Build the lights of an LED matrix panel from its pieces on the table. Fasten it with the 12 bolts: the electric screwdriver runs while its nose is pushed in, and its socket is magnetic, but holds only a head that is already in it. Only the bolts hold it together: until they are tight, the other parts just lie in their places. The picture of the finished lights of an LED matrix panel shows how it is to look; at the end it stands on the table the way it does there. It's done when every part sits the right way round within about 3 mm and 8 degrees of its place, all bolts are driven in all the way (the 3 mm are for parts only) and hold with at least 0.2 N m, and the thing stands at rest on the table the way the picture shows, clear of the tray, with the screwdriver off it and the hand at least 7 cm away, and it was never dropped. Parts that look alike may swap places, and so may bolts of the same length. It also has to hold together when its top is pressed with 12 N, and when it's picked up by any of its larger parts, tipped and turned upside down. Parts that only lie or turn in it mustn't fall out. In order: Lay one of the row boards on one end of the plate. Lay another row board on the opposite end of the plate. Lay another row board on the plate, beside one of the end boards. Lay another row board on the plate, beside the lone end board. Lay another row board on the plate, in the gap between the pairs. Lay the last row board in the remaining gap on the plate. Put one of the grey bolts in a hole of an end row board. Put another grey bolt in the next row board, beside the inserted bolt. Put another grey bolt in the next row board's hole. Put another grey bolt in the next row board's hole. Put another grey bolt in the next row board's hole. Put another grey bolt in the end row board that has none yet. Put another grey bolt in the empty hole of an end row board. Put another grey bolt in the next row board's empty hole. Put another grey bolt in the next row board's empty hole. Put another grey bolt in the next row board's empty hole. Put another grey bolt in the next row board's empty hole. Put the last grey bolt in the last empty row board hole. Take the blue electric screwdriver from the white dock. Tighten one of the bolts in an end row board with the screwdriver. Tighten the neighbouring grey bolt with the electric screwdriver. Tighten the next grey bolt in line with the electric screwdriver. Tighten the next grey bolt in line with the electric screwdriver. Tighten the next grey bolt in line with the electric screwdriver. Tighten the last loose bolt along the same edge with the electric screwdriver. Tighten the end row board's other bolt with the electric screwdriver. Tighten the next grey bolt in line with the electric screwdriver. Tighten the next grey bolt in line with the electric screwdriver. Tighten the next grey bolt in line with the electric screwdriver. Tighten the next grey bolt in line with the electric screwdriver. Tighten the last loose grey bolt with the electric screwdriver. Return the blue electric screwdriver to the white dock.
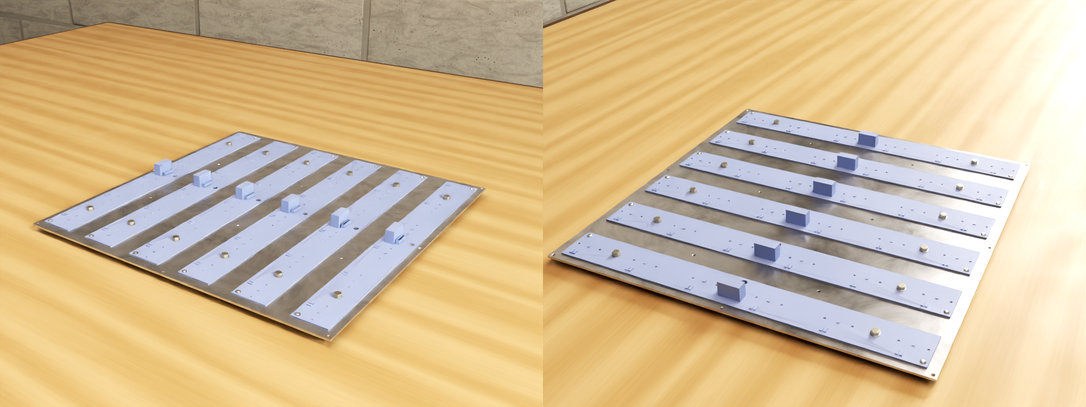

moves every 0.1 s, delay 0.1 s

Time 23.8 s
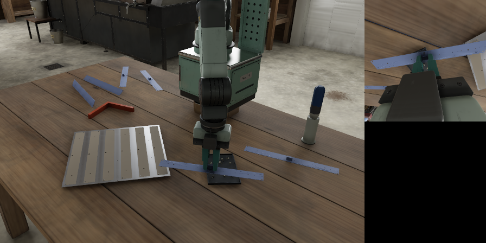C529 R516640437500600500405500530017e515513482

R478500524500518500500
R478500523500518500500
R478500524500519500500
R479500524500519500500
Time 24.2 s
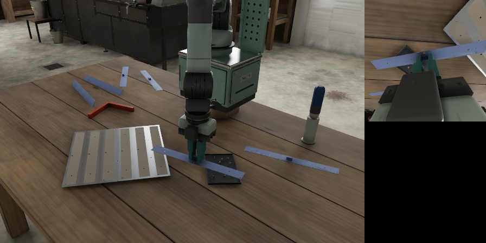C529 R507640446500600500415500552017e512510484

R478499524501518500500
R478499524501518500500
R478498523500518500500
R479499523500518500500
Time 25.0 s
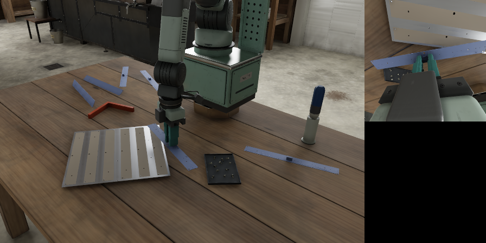C529 R488640467500600500456500590017e501504492

R478503523500518500500
R481507519500516500500
R486513514500511501500
R492516508500507501500
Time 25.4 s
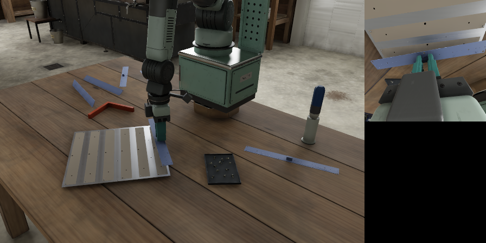C529 R480642476500600500479500598017e493504495

R496514503
R499509500
hold
R501501500
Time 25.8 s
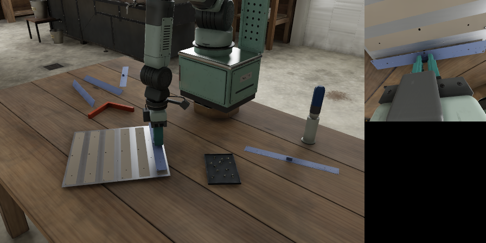C529 R478647477499600500483500599017e490509493

hold
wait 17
R500502500
R500505500
R500507499
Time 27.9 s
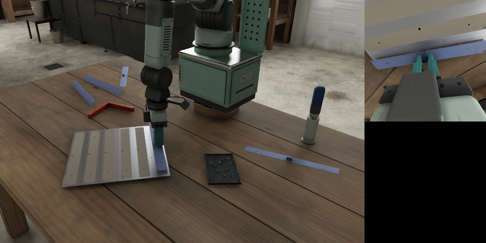C529 R478648477499600500483500599017e490510493

R500506499
R500504499
R500503500
R500502500
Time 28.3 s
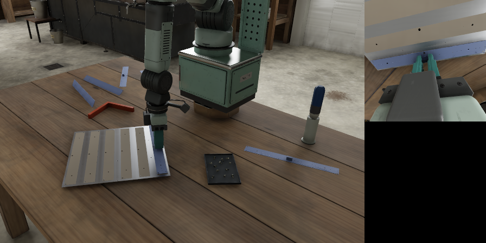C529 R478650477499600500483500599017e489512492

R500501500
hold
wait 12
R500500500500500500515
R500500500500500500511
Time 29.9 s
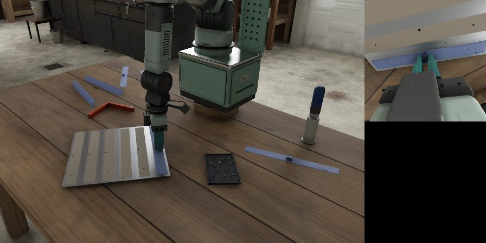C529 R478651477499600500483500599017e489512492

hold
hold
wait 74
R500498500
R500493500
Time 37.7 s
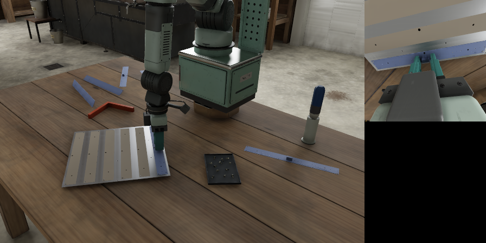C529 R478651477499600500483500599028e489512492

R504486500500499500506
R516478499500496500500
R530476496500492500500
R543483493500489500500
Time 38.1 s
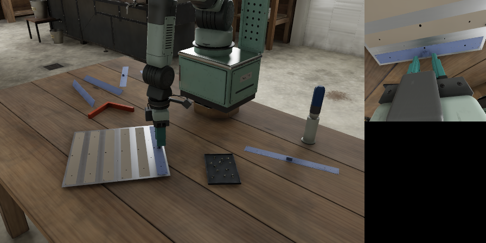C529 R481645477499600500481500598034e493507494

R550492492500488500500
R553498492500487500500
R554501492501486500500
R553500492501486500500
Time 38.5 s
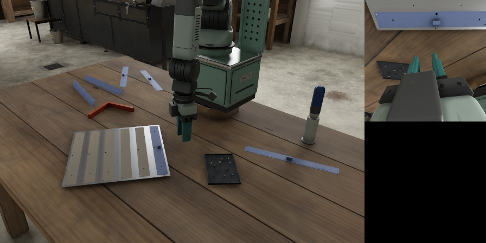C529 R505640473499600499461500592034e514502490

R553499493500487500500
R552499493500487499500
R551500493500486499500
R551502492500486500500
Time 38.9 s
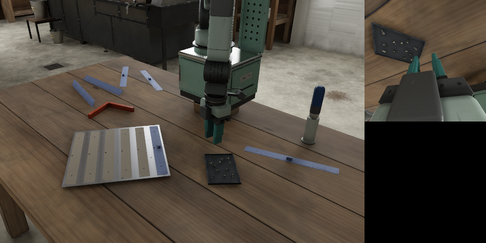C529 R525640470499600500445500584034e528501489

R552502492500487500500
R552501493500487499500
R553500493500486499500
R552500492500486500500e532505506
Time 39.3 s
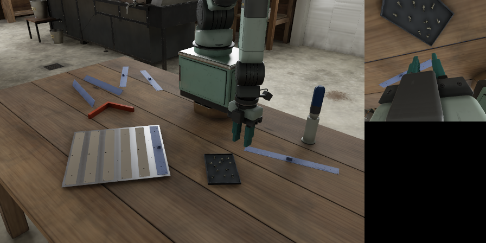C529 R548640467500600500429500571034e546503490

R552500492500486500500
R551500493500487500500
R547501494500488500500
R539503495500490499500
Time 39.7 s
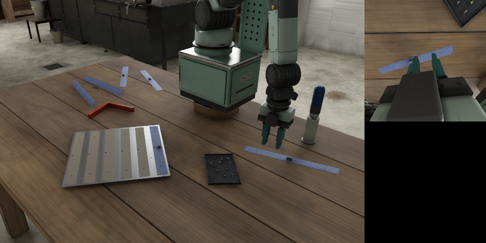C529 R571640463500600500416500554034e560506492

R528506496500493499500
R516508498500496500500
R505508500500498500500
hold
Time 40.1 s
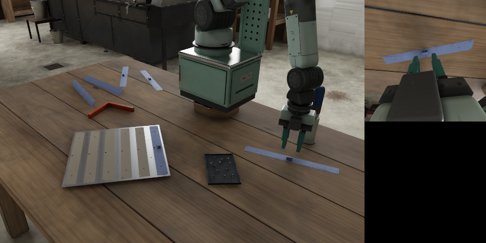C529 R584643462500600500410500544034e568510493

hold
R500501500
hold
R500500500
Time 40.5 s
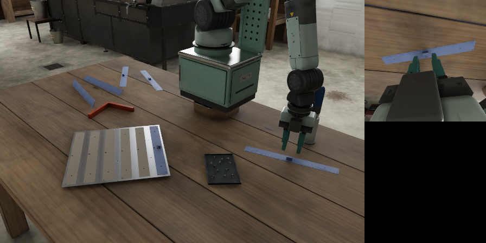C529 R584644462500600500410500544034e568511493

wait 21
R500501500
R500506501
R500512501
R500516500
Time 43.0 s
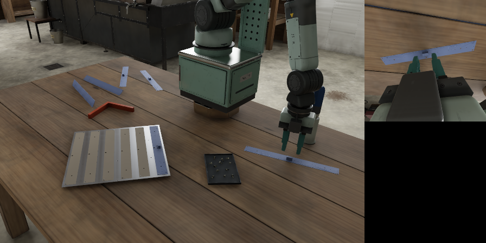C529 R584645462500600500410500544034e568512492

R499516500
R500514500
R501511499
R500506500
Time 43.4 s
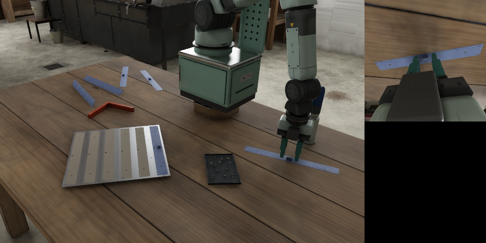C529 R584652462500600500410500544034e569518489

hold
R500500500
R500500500500500500466
R500500500
hold
